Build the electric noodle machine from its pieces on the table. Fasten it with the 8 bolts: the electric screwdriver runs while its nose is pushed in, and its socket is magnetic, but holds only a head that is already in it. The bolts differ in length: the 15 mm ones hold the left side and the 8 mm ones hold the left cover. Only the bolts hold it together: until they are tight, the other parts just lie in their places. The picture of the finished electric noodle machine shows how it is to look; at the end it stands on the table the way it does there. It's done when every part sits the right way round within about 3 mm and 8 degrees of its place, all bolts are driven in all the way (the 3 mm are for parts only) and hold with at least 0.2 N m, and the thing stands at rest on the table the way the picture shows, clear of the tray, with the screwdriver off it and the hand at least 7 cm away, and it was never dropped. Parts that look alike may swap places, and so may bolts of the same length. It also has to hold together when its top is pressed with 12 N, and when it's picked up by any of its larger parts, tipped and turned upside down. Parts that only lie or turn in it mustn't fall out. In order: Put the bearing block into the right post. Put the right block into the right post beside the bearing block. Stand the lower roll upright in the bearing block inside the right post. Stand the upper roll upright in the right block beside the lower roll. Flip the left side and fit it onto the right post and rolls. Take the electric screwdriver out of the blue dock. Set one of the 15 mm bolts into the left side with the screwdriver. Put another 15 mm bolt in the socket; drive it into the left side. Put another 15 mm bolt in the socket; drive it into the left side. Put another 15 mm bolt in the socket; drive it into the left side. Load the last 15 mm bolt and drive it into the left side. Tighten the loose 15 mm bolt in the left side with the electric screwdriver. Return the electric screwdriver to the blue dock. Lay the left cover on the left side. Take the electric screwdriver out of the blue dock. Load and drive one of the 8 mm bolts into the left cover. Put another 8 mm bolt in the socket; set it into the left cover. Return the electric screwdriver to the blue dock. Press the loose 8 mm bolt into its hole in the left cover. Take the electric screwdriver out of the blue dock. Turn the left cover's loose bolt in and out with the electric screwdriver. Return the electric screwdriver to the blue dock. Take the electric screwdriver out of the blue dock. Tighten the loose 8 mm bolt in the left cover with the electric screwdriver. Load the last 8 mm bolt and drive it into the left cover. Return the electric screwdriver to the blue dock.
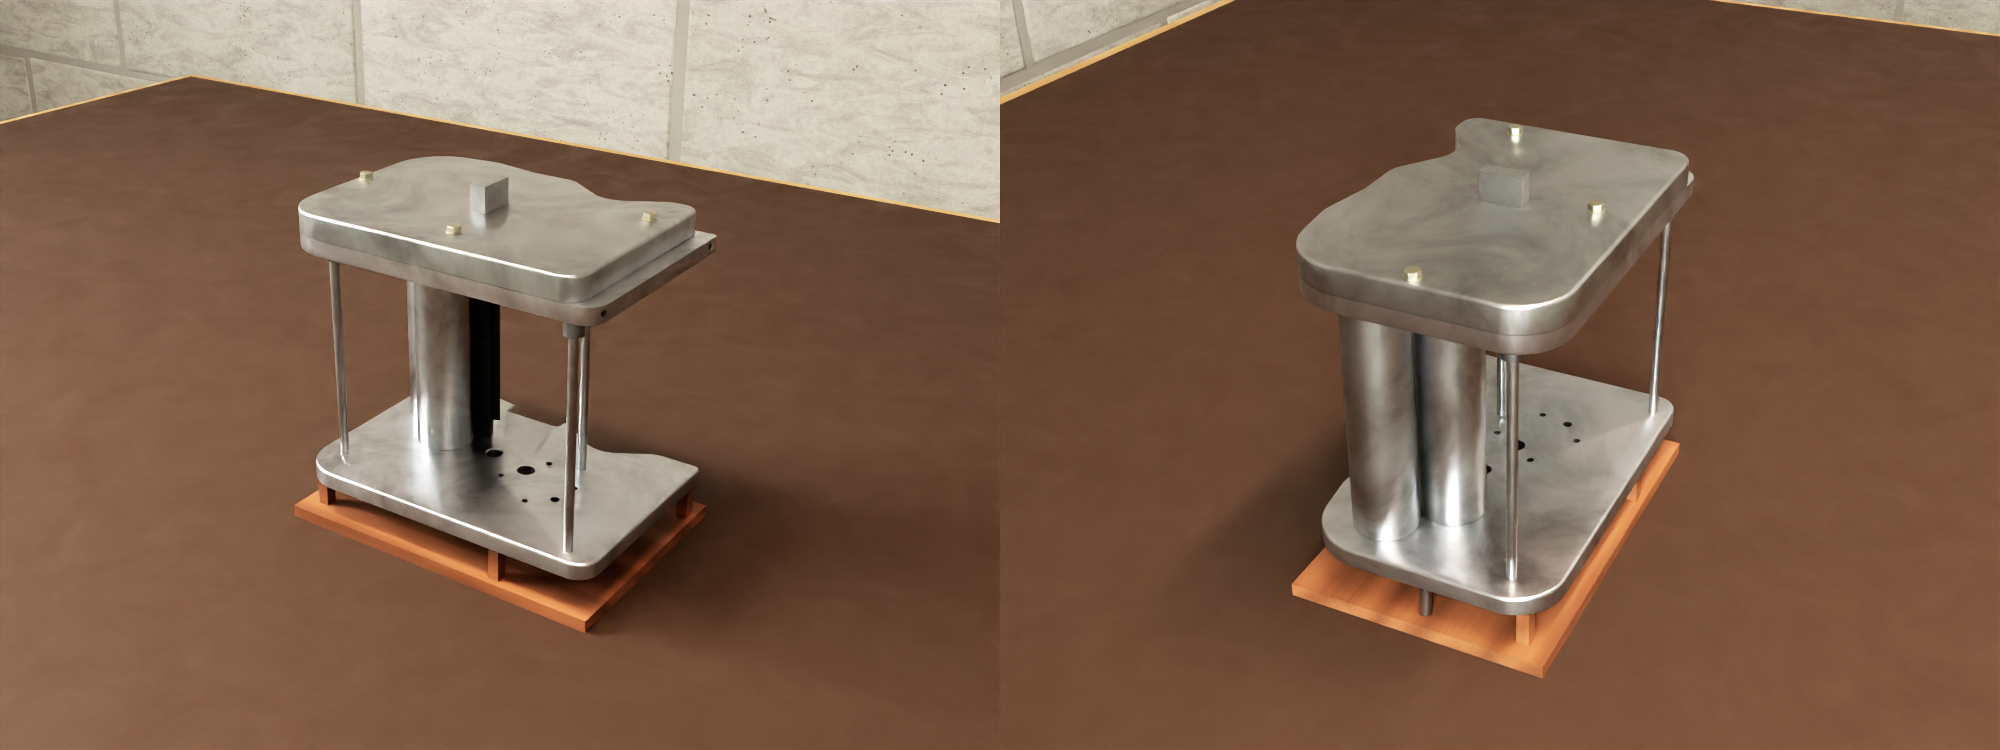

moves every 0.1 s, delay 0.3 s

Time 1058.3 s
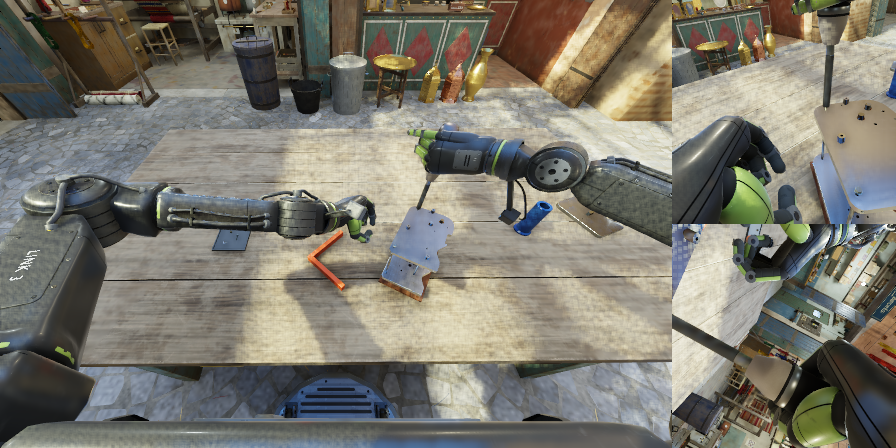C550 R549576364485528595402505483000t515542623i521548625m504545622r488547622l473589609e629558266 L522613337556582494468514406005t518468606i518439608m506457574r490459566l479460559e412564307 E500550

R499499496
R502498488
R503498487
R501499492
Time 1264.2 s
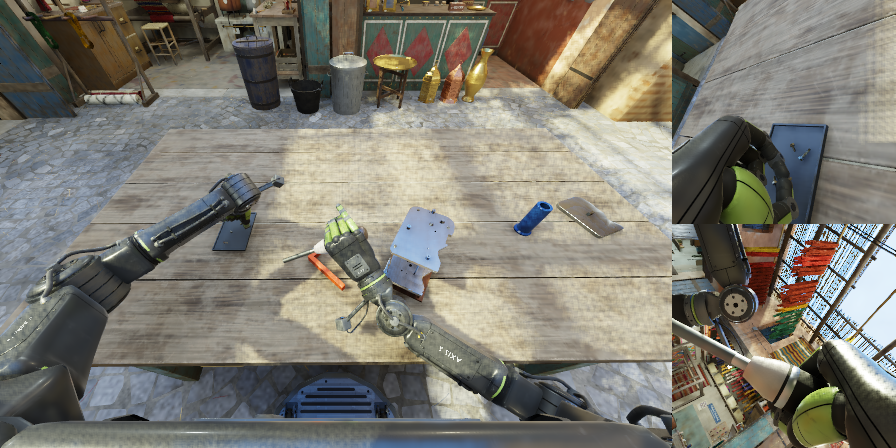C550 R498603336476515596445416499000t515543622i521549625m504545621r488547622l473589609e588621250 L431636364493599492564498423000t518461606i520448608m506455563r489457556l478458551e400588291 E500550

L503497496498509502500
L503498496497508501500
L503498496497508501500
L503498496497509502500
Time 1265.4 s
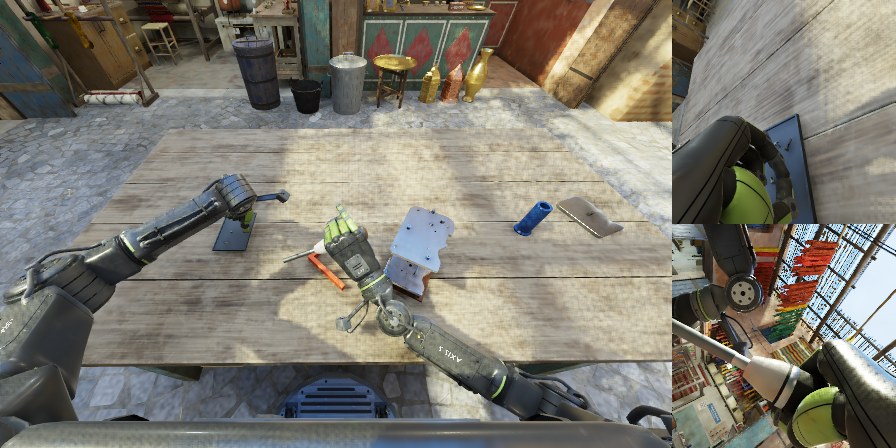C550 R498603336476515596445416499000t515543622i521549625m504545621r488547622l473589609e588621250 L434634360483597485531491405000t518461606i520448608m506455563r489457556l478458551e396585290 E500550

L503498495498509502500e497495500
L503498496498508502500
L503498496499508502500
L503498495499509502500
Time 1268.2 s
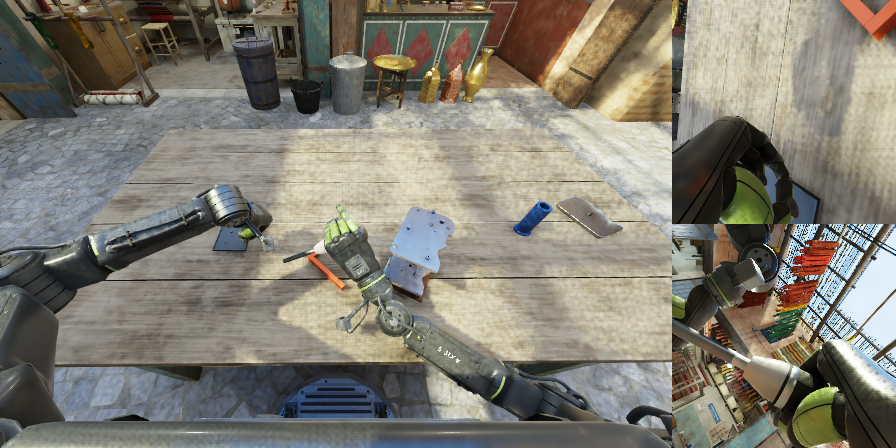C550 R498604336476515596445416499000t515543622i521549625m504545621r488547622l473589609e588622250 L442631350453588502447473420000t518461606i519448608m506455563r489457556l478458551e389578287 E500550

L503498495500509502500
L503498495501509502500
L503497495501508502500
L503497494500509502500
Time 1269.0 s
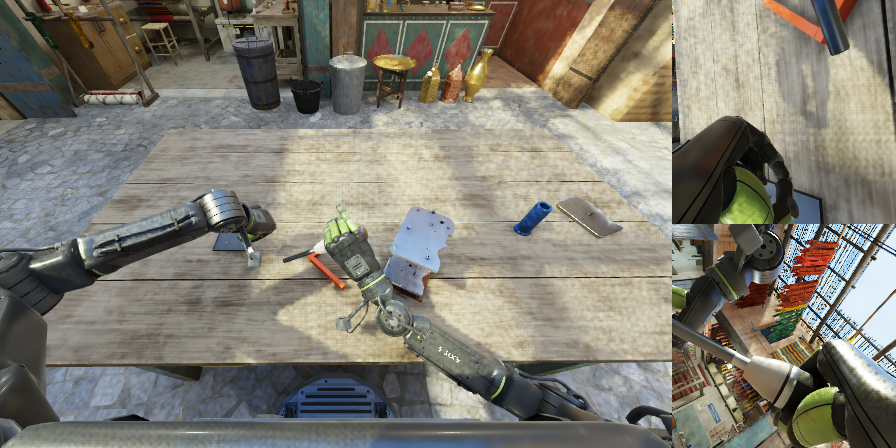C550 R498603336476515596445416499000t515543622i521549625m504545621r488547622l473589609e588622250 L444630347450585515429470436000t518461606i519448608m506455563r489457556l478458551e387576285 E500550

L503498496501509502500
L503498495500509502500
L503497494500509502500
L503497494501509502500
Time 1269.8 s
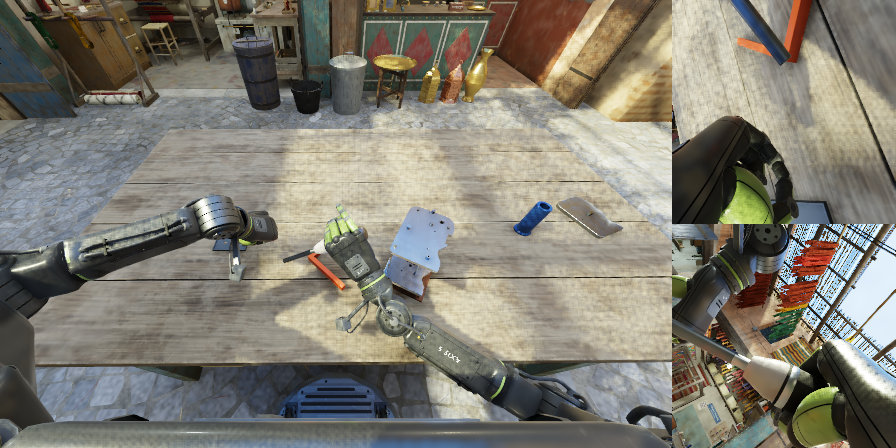C550 R498604336476515596445416499000t515543622i521549625m504545621r488547622l473589609e588622250 L446629343451582529417466457000t518461606i519448608m506455563r489457556l478458551e384574283 E500550

hold
hold
hold
hold
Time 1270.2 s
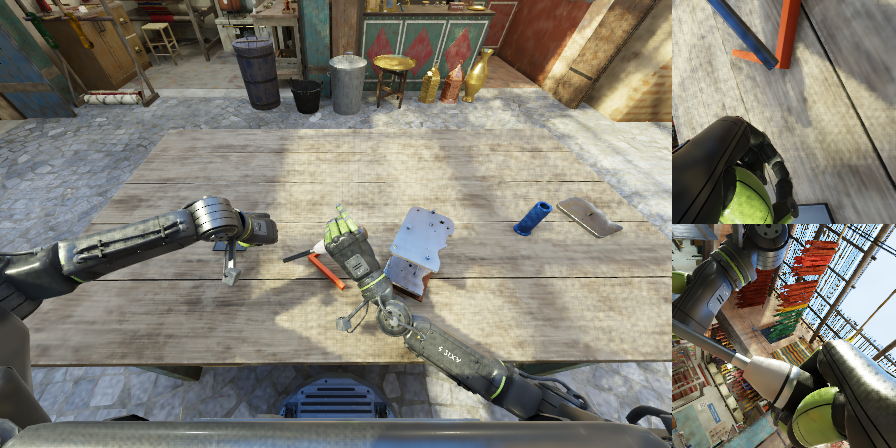C550 R498604337476515596445416499000t515543622i521549625m504545621r488547622l473589609e588622250 L446628343452582532414465462000t518461606i519448608m506455563r489457556l478458551e384574282 E500550

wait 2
L502499497500502501500
L504498493501506503500
L505497491501508503500
L504497493501509503500
L503498494500509502500
L502498495500509502500
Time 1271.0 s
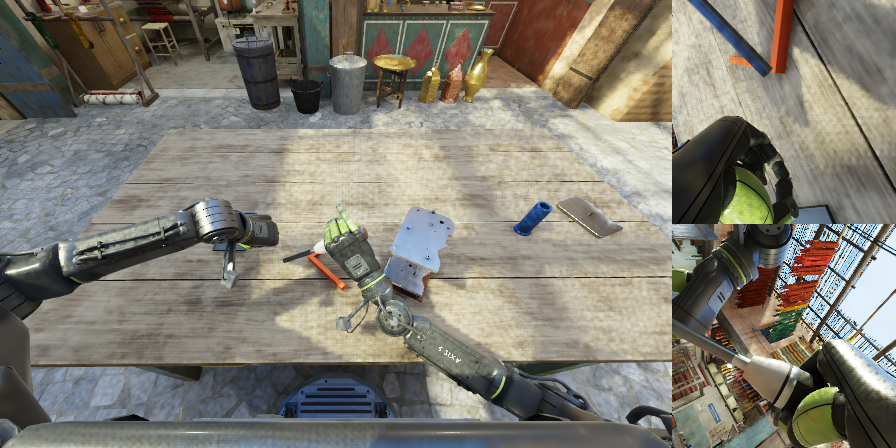C550 R498604336476515596445416499000t515543622i521549625m504545621r488547622l473589609e588622250 L447628341452580535413463466000t518461606i519448608m506455563r489457556l478458551e384574282 E500550

L502498494501509502500
L503498494501509502500
L503498494501509502500
L503498495502509501500e496494498
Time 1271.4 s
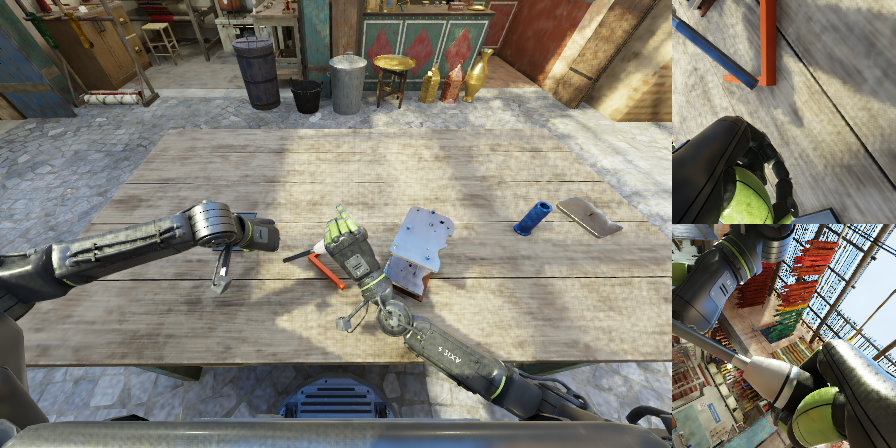C550 R498604337476515596445416499000t515543622i521549625m504545621r488547622l473589609e588622250 L449627339455579542411460478000t518461606i519448608m506455563r489457556l478458551e383573281 E500550

L503498495502509501500
L502498494502509502500
L502498494502509502500
L503498494502509501500
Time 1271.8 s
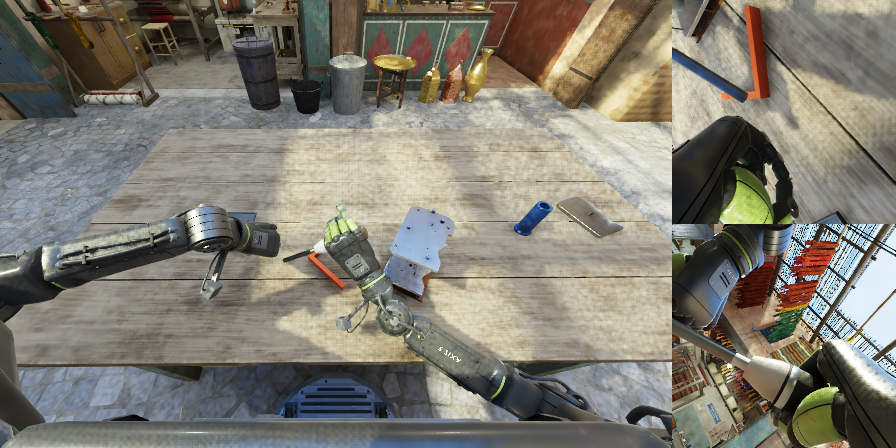C550 R498603337476515596445416499000t515543622i521549625m504545621r488547622l473589609e588622250 L450627338459577550409459489000t518461606i519448608m506455563r489457556l478458551e381571280 E500550

Rt506521491 L503498494502508501500
L503498494502508501500
L503498495503509501500
L502498495503509502500
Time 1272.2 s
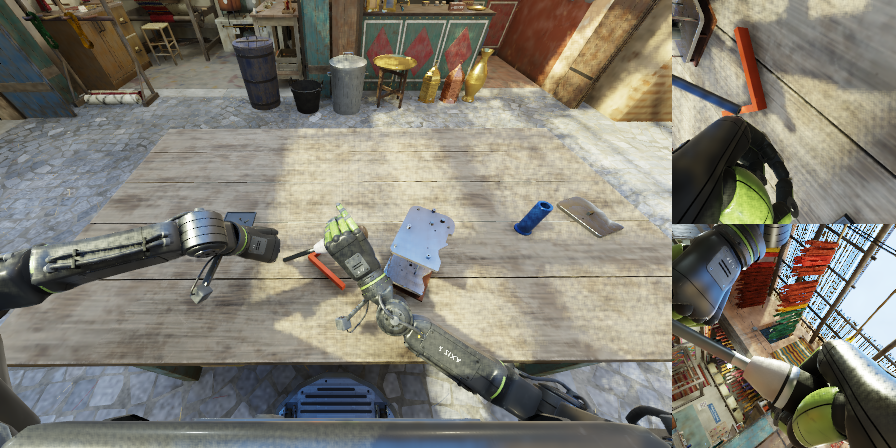C550 R498603337476515596445416499000t515543622i521549625m504545621r488547622l473589609e588622250 L451626336465574557410457500000t518461606i519448608m506455563r489457556l478458551e380570279 E500550

L502498494502509502500
L503498494502509501500
L503498495502509501500
L502498495502509502500
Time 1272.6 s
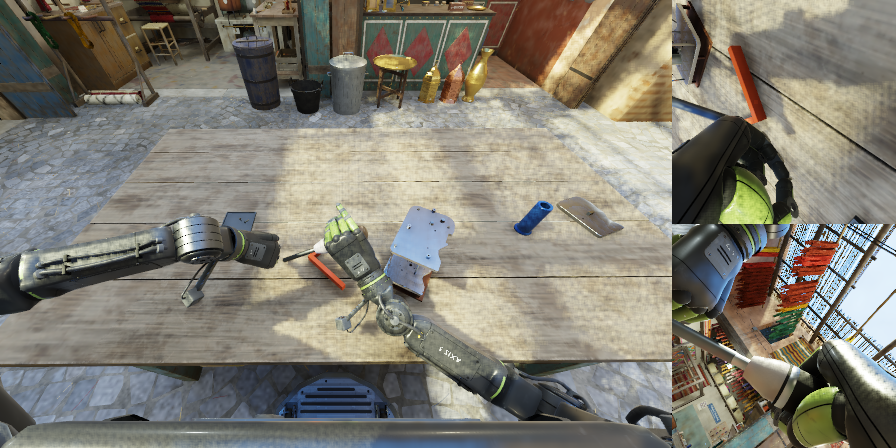C550 R498603337476515596445416499000t515543622i521549625m504545621r488547622l473589609e588622250 L452625334471571564411455510000t518461606i519448608m506455563r489457556l478458551e378569277 E500550

L502498495503509502500
L502498494503509501500
L502498494502509501500
L503497495502509501500
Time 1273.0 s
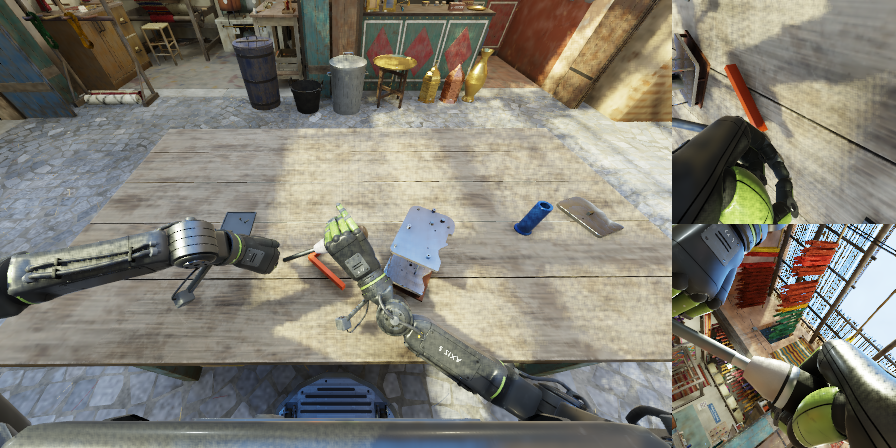C550 R498603337476515596445416499000t515543622i521549625m504545621r488547622l473589609e588622250 L453625332479568571415452521000t518461606i519448608m506455563r489457556l478458551e377568274 E500550

L503497495502508502500
L502497495503508502500
L502497495503509501500
L503498495503509501500
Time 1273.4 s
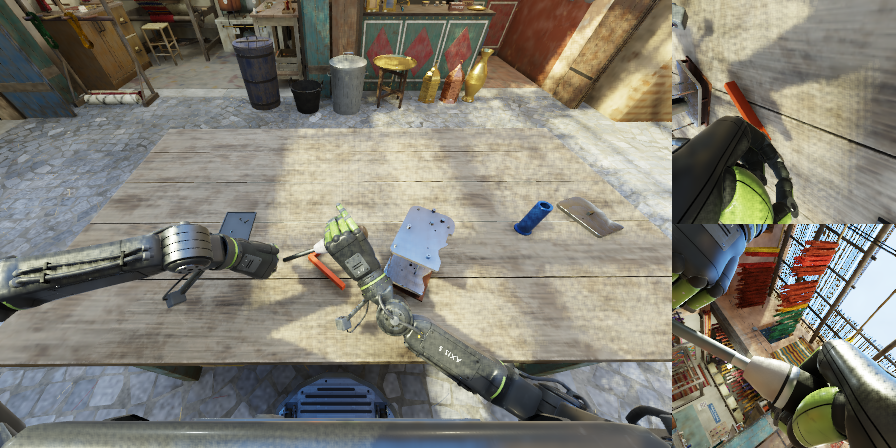C550 R498603337476515596445416499000t515543622i521549625m504545621r488547622l473589609e588622250 L454624331487566574419450530000t518461606i519448608m506455563r489457556l478458551e376567273 E500550

L503498495503509501500
L502498494503508501500
L502498495504508501500
L503498495504508501500
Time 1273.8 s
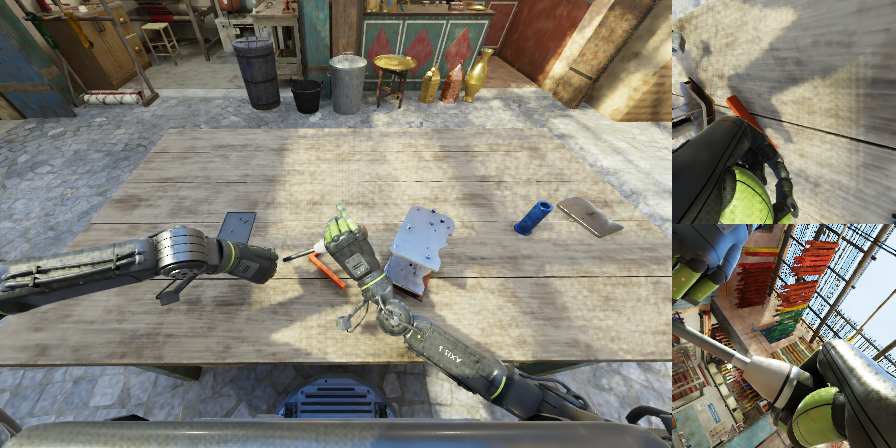C550 R498603337476515596445416499000t515543622i521549625m504545621r488547622l473589609e588622250 L456623329496562578424447538000t518461606i519448608m506455563r489457556l478458551e375566271 E500550

L503497495504508500500
L503497495504508500500i501505496
L503498495504508501500
L503499495505509501500
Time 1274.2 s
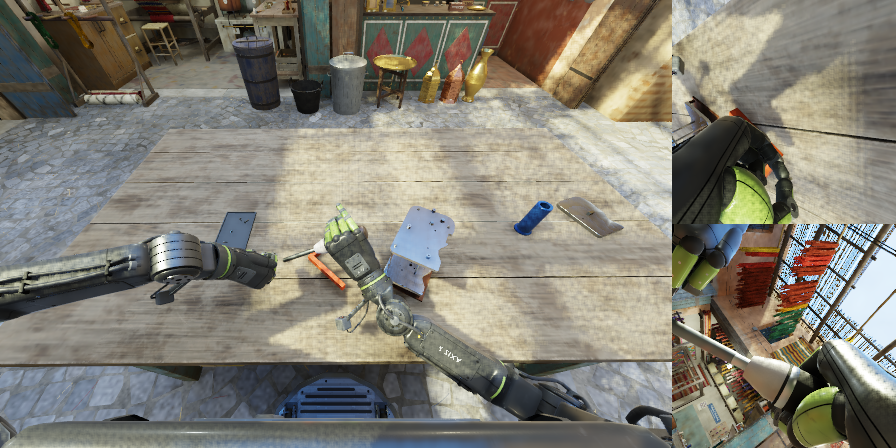C550 R498603337476515596445416499000t515543622i521549625m504545621r488547622l473589609e588622250 L457623327505558582429444543000t518461606i519448608m506455563r489457556l478458551e373565269 E500550

L503498495505509500500
L502498494504508500500
L502498495504508501500
L502499495504508501500
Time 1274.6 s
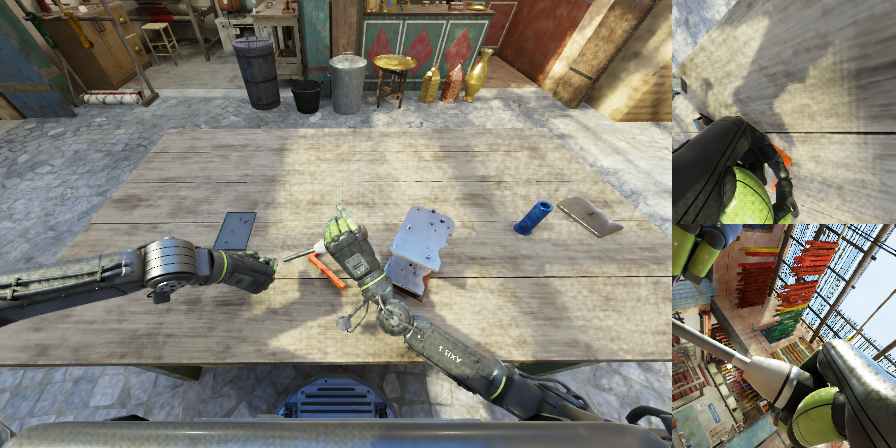C550 R498603337476515596445416499000t515543622i521549625m504545621r488547622l473589609e588622250 L458622325515552584436440548000t518461606i519448608m506455563r489457556l478458551e372564266 E500550

L503499495504508501500
L503498496505508500500
L503498496505508500500t499497499
L502498495504508501500
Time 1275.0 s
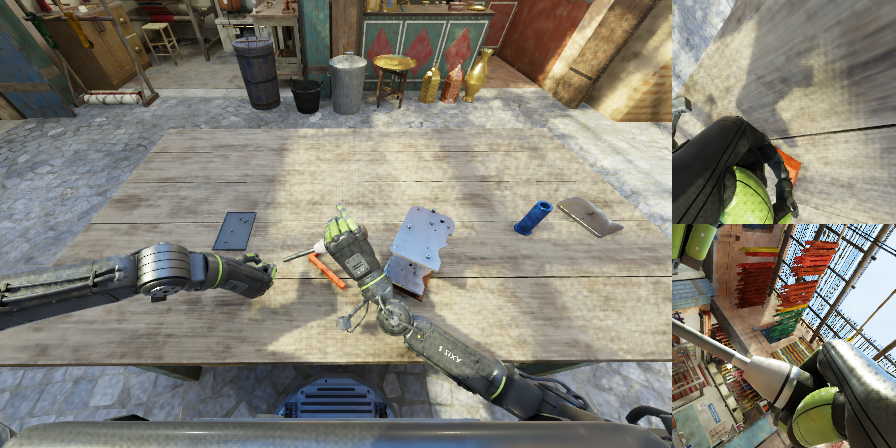C550 R498603337476515596445416499000t515543622i521549625m504545621r488547622l473589609e588622250 L459622323524547585442437552000t518461606i519448608m506455563r489457556l478458551e371563264 E500550

L502498495504508501500
L503498496504508500500t500497499
L503499497504508500500
L503500500504507501500
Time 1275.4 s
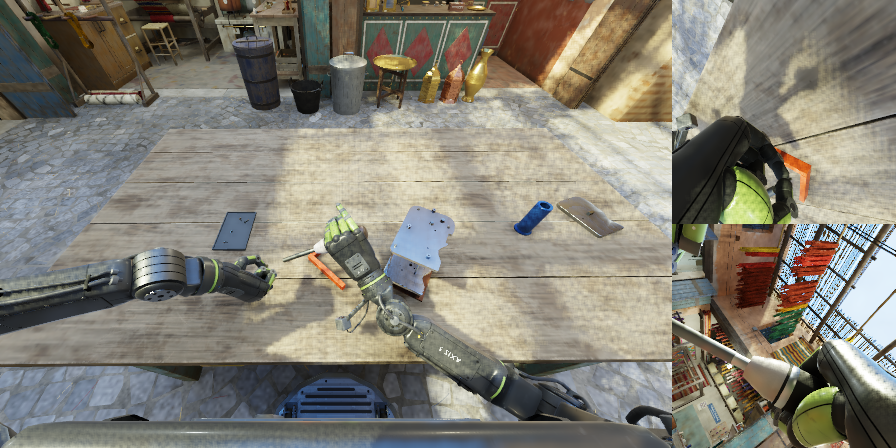C550 R498603337476515596445416499000t515543622i521549625m504545621r488547622l473589609e588622250 L460621321534542584449433554000t517461606i519448608m506455563r489457556l478458551e370562262 E500550

L505502503503506501500
L507503507502505500500
L508504510501503500500e506501514
L509505511
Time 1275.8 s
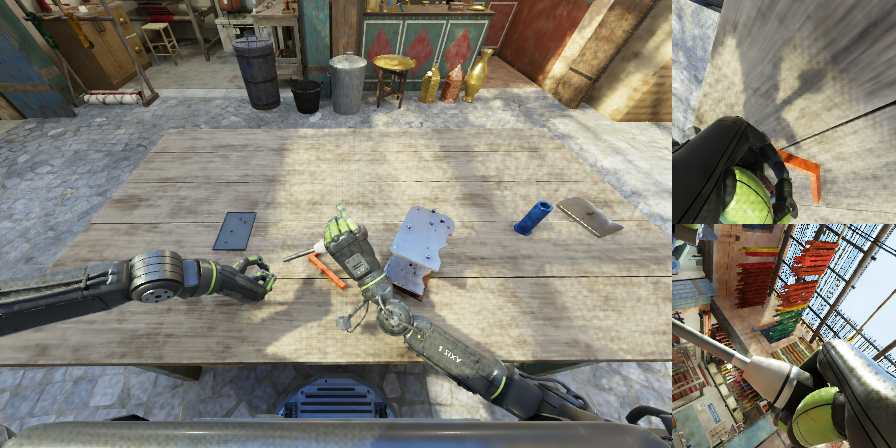C550 R498603337476515596445416499000t515543622i521549625m504545621r488547622l473589609e588622250 L462621321543537582455429555000t517461606i519448608m506455563r489457556l478458551e370562261 E500550

L509504510
L508503508
R501498499 L505501505501500500500
L503500502
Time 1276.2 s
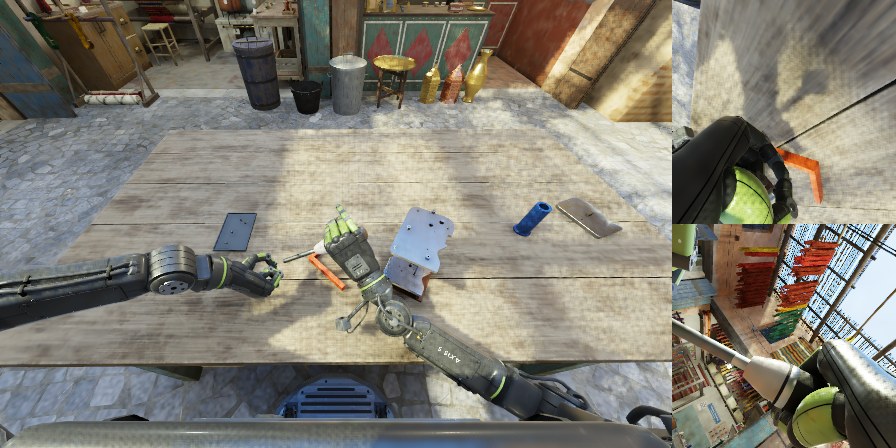C550 R498604337476515596445416499000t515543622i521549625m504545621r488547622l473589609e588622250 L465625326546536581458429556000t517461606i519448608m506455563r489457556l478458551e373564267 E500550

hold
L501498500
hold
hold
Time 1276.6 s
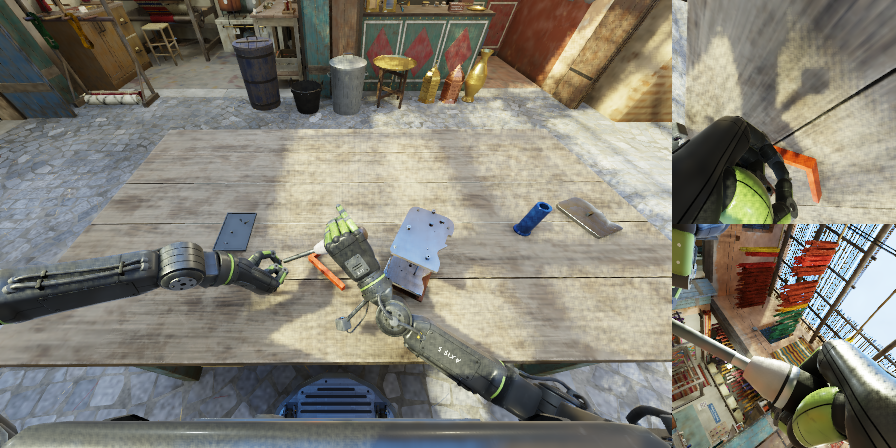C550 R498604336476515596445416499000t515543622i521549625m504545621r488547622l473589609e588622250 L467625327546535581457428555000t517461606i519448608m506455563r489457556l478458551e373565269 E500550

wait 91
Lt501497499
hold
hold
hold
L501500499
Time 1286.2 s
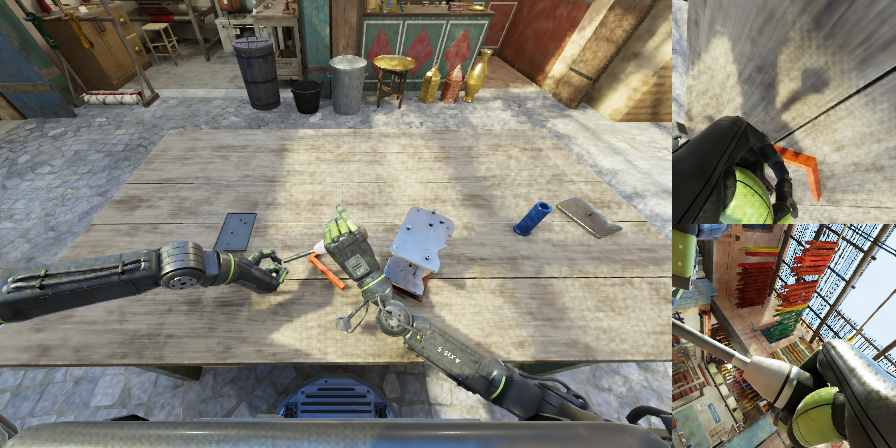C550 R498604337476515596445416499000t515543622i521549625m504545621r488547622l473589609e588622250 L467625328546535581457428555000t518461606i519448608m506455563r489457556l478458551e374565269 E500550

hold
L500499499
L500498499
hold
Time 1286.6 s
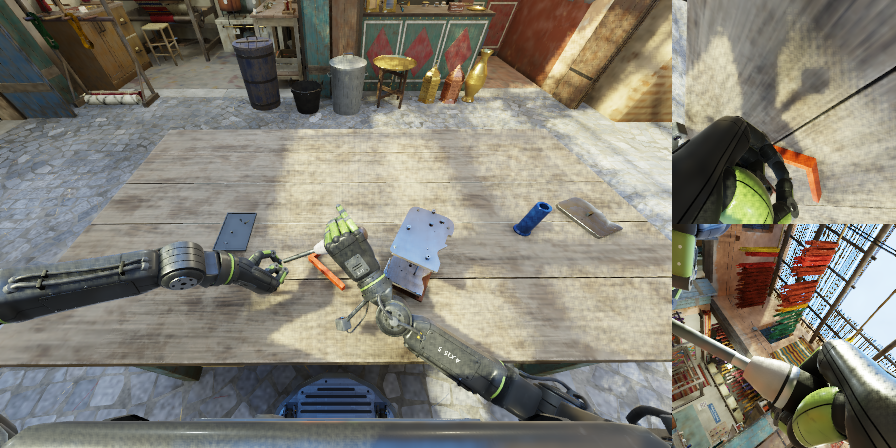C550 R498604337476515596445416499000t515543622i521549625m504545621r488547622l473589609e588622250 L467625327546535581457428555000t518461606i519448608m506455563r489457556l478458551e374565269 E500550

hold
L501500500
hold
L501499499
hold
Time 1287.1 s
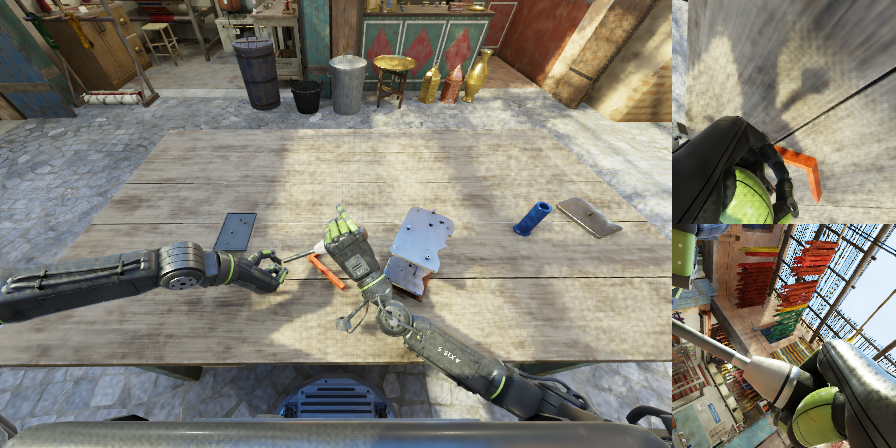C550 R498604337476515596445416499000t515543622i521549625m504545621r488547622l473589609e588622250 L467625327546535581457429555000t518461606i519448608m506455563r489457556l478458551e373565269 E500550

hold
hold
hold
hold
hold
hold
hold
hold
hold
hold
hold
hold
hold
hold
hold
hold
Lt500497499
hold
hold
hold
hold
hold
hold
hold
hold
hold
Ri497473485
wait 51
Rt505521491
hold
Lt499497499
hold
hold
hold
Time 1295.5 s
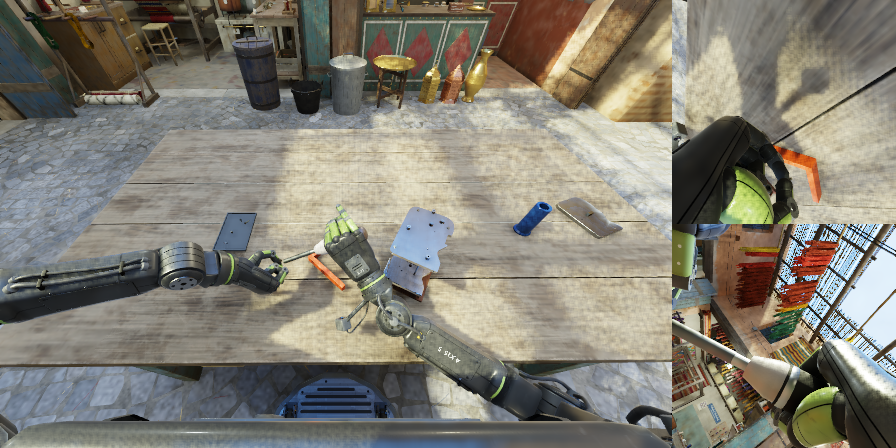C550 R498604337476515596445416499000t515543622i521549625m504545621r488547622l473589609e588622250 L467625327546535581457428555000t518461606i519448608m506455563r489457556l478458551e374565269 E500550

hold
hold
hold
hold
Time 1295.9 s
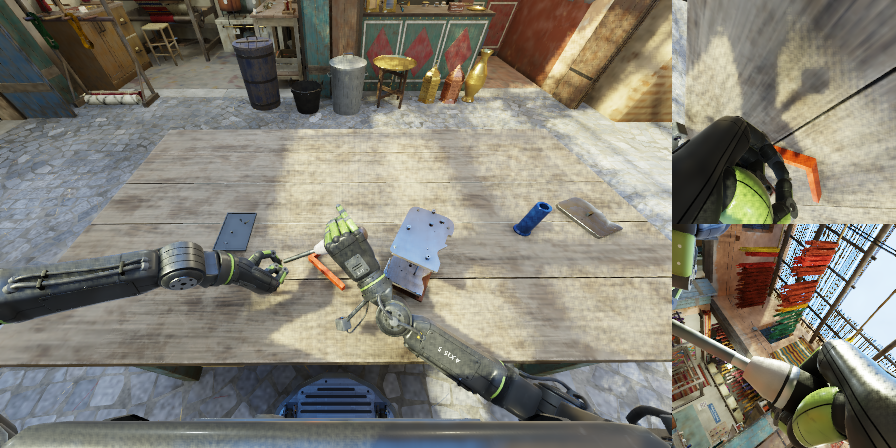C550 R498604337476515596445416499000t515543622i521549625m504545621r488547622l473589609e588622250 L467625327546535581457428555000t517461606i519448608m506455563r489457556l478458551e374565269 E500550

hold
hold
hold
hold
hold
hold
hold
hold
Lt500497499
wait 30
Lt501497499
hold
hold
hold
hold
hold
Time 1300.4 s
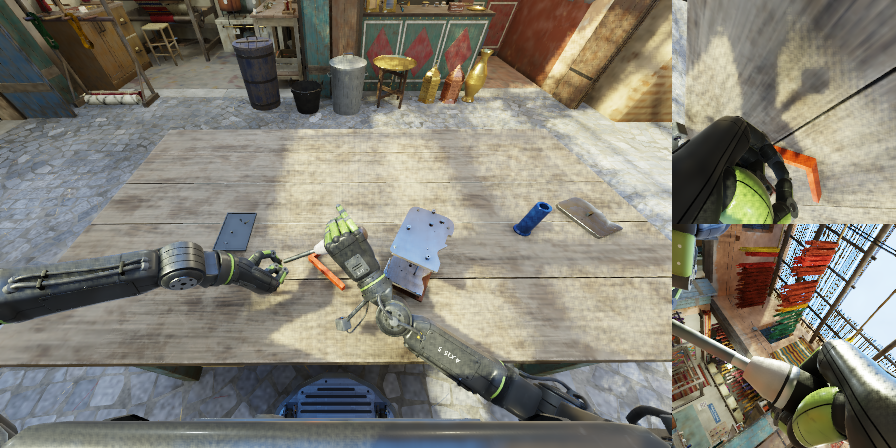C550 R498604337476515596445416499000t515543622i521549625m504545621r488547622l473589609e588622250 L467625327546535581457428555000t518461606i519448608m506455563r489457556l478458551e374565269 E500550

hold
hold
hold
hold
hold
Rt506521491
hold
hold
hold
hold
hold
hold
hold
hold
hold
hold
hold
hold
hold
hold
hold
hold
hold
hold
hold
hold
hold
hold
hold
hold
hold
hold
hold
hold
hold
hold
hold
hold
hold
hold
hold
hold
hold
hold
Lt500497499
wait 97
L501499499
L502498496499500501500
L504497494
L505496495
L505497497
L504498499
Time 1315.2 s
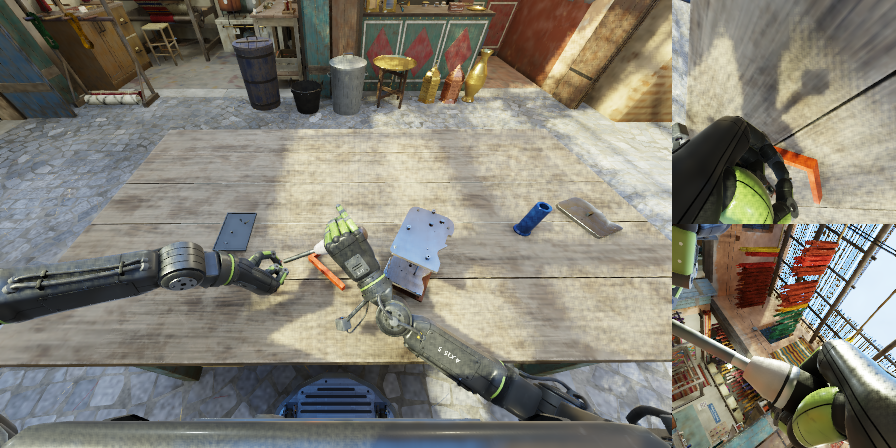C550 R498604337476515596445416499000t515543622i521549625m504545621r488547622l473589609e588622250 L467625327546537581458429556000t518461606i519448608m506455563r489457556l478458551e374565269 E500550

L503498499
hold
L501498500
L501499500
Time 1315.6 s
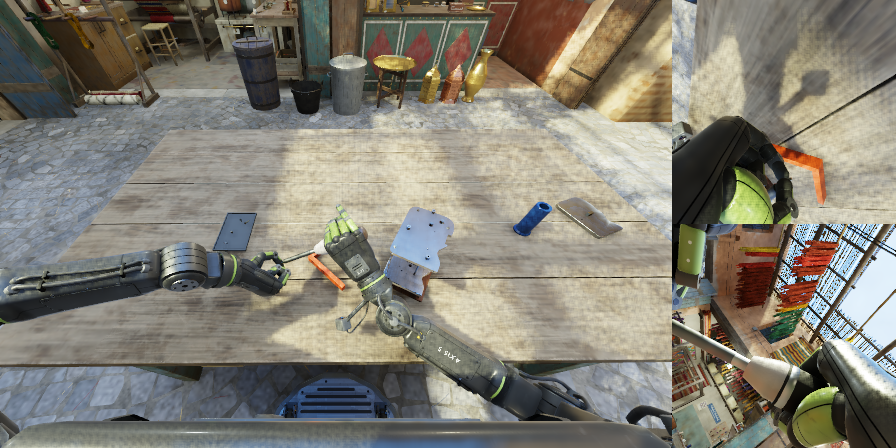C550 R498604337476515596445416499000t515543622i521549625m504545621r488547622l473589609e588622250 L469624326546537581458429556000t518461606i519448608m506455563r489457556l478458551e374566270 E500550

L502500500
hold
L501499500
hold
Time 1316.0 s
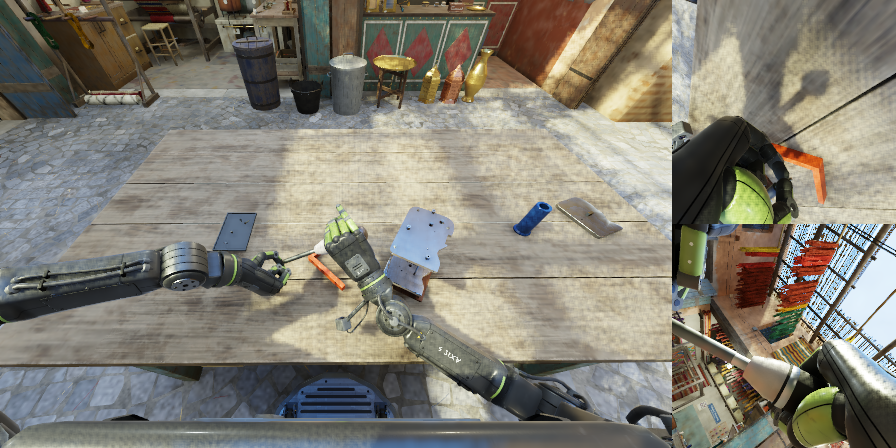C550 R498604337476515596445416499000t515543622i521549625m504545621r488547622l473589609e588622250 L469624326546537581458429556000t518461606i519448608m506455563r489457556l478458551e374566270 E500550

hold
hold
hold
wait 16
L502499499499499501500t499497499
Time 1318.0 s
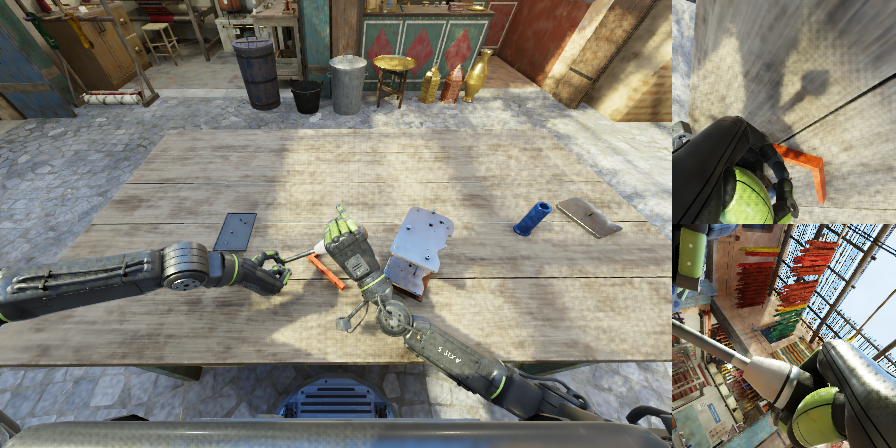C550 R498604337476515596445416499000t515543622i521549625m504545621r488547622l473589609e588622250 L469624326546537581458429556000t518461606i519448607m506455563r489457556l478458551e374566270 E500550

L502499499496494505500
L502498498494490508500
L503497498493488509500
L503497499493488510500
L502497499493488510500
L502497499494489508500
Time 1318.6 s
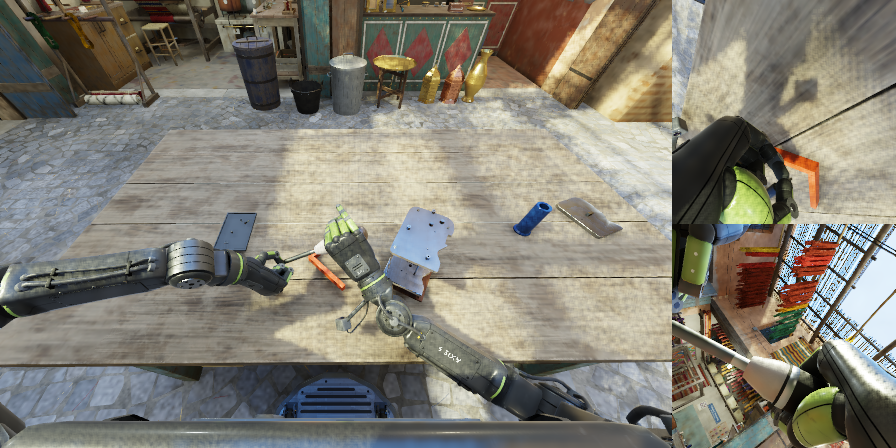C550 R498604337476515596445416499000t515543622i521549625m504545621r488547622l473589609e588622250 L469624326537543582458429557000t518461606i519448607m506455563r489457556l478458551e376567274 E500550

L501498499497493505500
L501498499
hold
hold
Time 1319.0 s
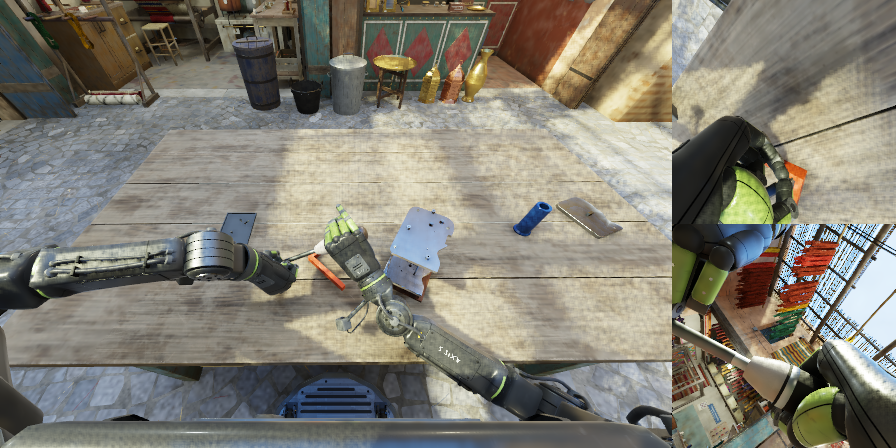C550 R498604337476515596445416499000t515543622i521549625m504545621r488547622l473589609e588622250 L469624326517555582458429557000t517461606i519448607m506455563r489457556l478458551e382568282 E500550

hold
hold
Lt501495497i500503499
L500500499
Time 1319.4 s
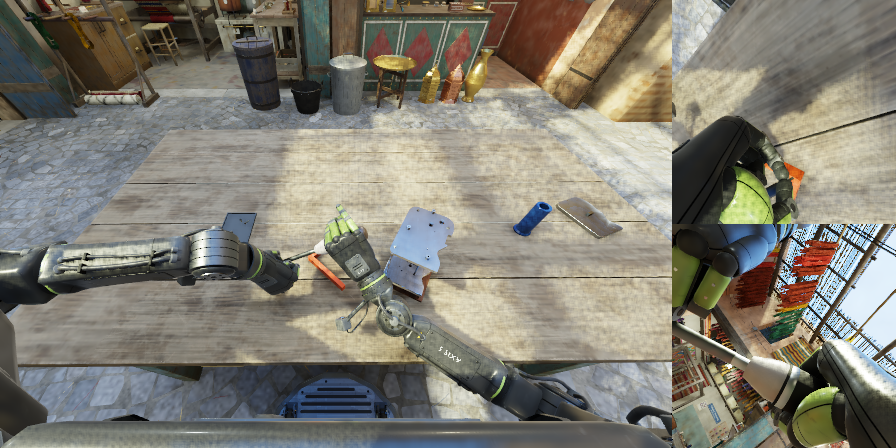C550 R498604337476515596445416499000t515543622i521549625m504545621r488547622l473589609e588622250 L469624326514556582458429556000t517461607i519448607m506455563r489457556l478458551e383569283 E500550

hold
hold
hold
hold
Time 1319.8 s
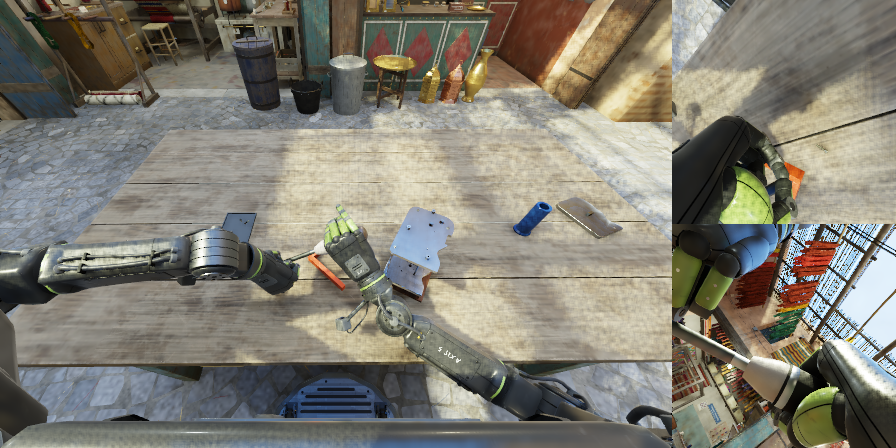C550 R497604336476515596445416499000t515543622i521549625m504545621r488547622l473589609e588622250 L469624326514556582458429556000t517460606i519449607m506455563r489457556l478458551e383569283 E500550

hold
hold
hold
hold
hold
hold
hold
hold
hold
hold
hold
hold
hold
hold
hold
hold
hold
hold
hold
Rt507522491
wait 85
L499499499t500498499i500501499m500500501r500500501l500500501
L497498498t500502500i499496501m500501505r500502504l500501503
L496499496t500507501i499491501m500501509r500502508l500501505
L495499495t500508502i499491501m500501506r500501504l501502507
L494500495t500505500r500500502
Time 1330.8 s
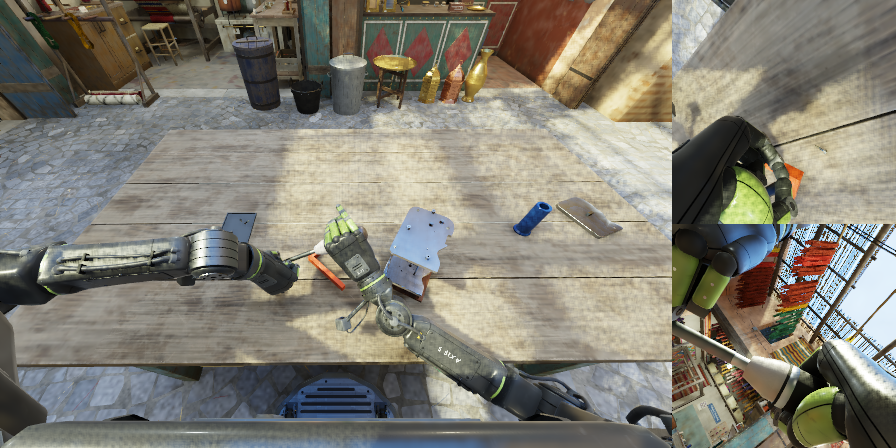C550 R497604337476515596445416499000t515543622i521549625m504545621r488547622l473589609e588622250 L468624326514556582458429556000t517460606i519449607m506455564r490457557l478458551e382568283 E500550

L495500496t500502500m500500502r500500502l501501503
R504497499 L497500497499499499500
R508495498 L499500499498497499500m500500502l501500501
R515492498 L501501500497494497500m500500502r500500502
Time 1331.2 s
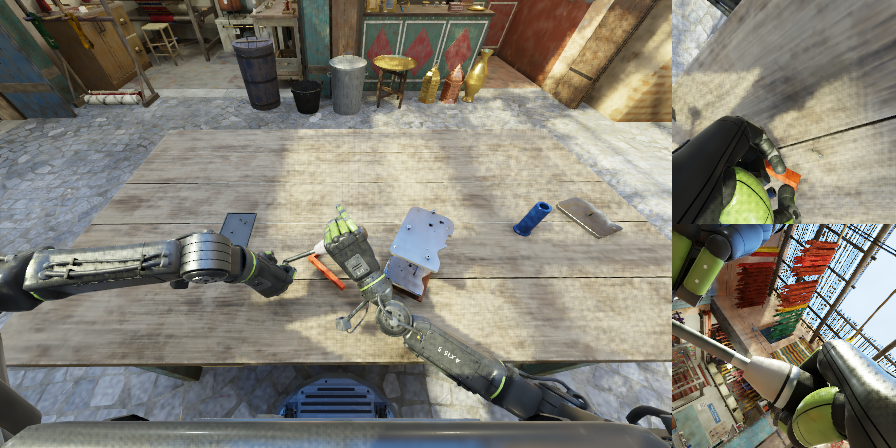C550 R497604337476515596445416499000t515543622i521549625m504545621r488547622l473589609e588622250 L466624324514556582458429556004t517467607i518440608m506457571r490459562l478461558e380568280 E500550

R521488499 L502502501496491496500
R527483499 L502502502495488494500
R532479499 L502501502494486493500
R536478499 L502502502493485492500
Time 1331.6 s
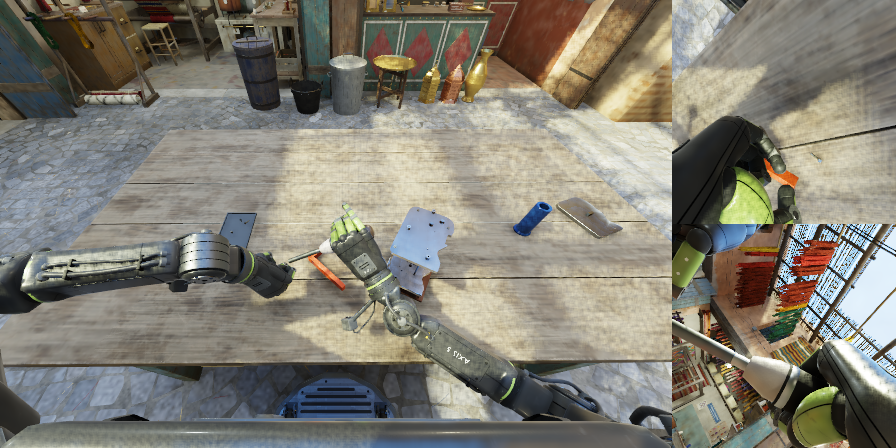C550 R502602336476515596445416499000t515543622i521549625m504545621r488547622l473589609e591620249 L465625324511558580452432556004t517467607i518439608m506457573r490459565l479461559e380568279 E500550

R536480498 L503502502492485492500
R533481498 L502502502492485493500
R529482500 L501502503493485493500
R521485500 L500503503493484492500
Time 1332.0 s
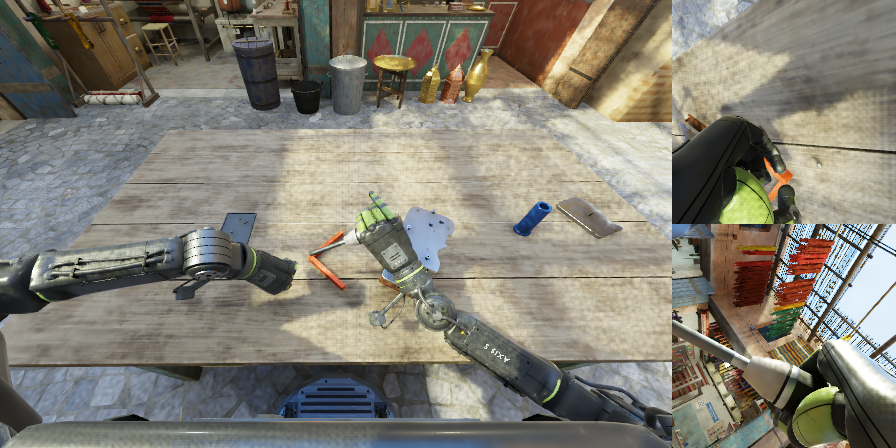C550 R516593336476515596445416499000t515543622i521549625m504545621r488547622l473589609e602614247 L465627325501565576434444550004t517467607i518439608m506457574r490459566l479461560e380570280 E500550

R514490500 L501503503493485492500
R508494500 L501502503493485492500
L500503502493485493500
L500503503493485493500
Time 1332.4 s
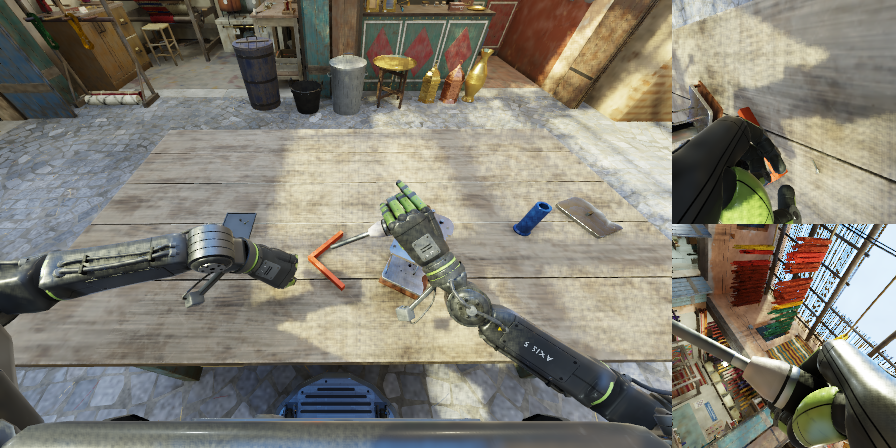C550 R527590336475515596445416499000t515543622i521549625m504545621r488547622l473589609e614608245 L467632326492574567418457538004t517467607i518439608m506457574r490459566l479461560e382575279 E500550

L500503503493485492500
L500502504493485492500e500501499
L500502503493484493500
L501502503493484493500
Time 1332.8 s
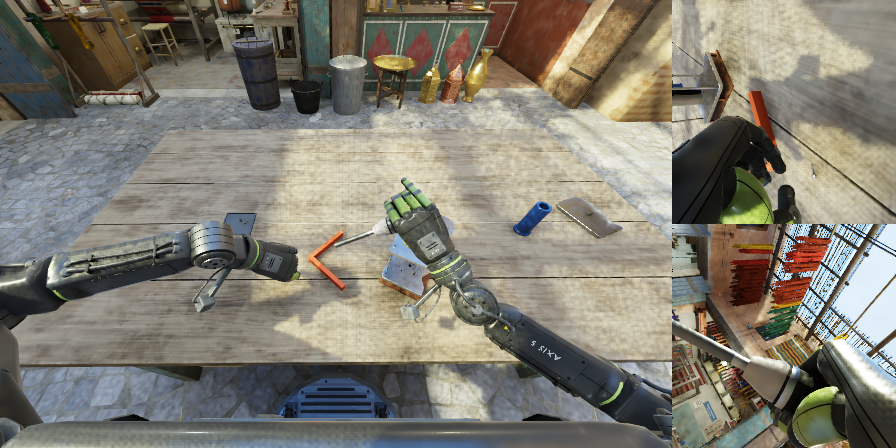C550 R529590336475515596445416499000t515543622i521549625m504545621r488547622l473589609e616606244 L467634327487582556407470523004t517467607i518439608m506457574r490459566l479461560e383578278 E500550

L501503502493485492500
R500499499500500500500 L500503502493485492500
L499503503493485492500
L500502503494485493500
